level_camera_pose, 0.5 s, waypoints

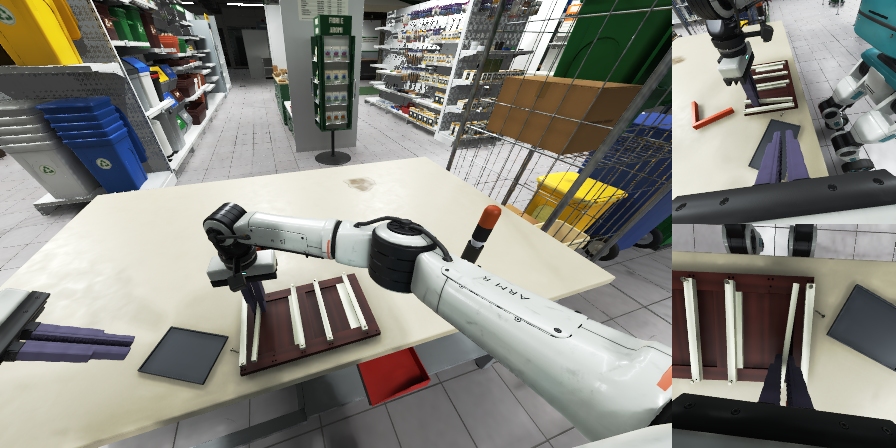R -192 506 318, 0 100 0, -98 0 -18, 9. L -368 405 174, 71 67 21, 28 0 -96, 8. Base. Head -16 38. Camera 531, 0 61 79, 100 0 0
R452627329500600500402500482009 L408601294571567521528500404008 B500500500 E500500

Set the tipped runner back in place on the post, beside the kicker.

R453620329497600501401497483000 L413600296570569518533492406034 E501500
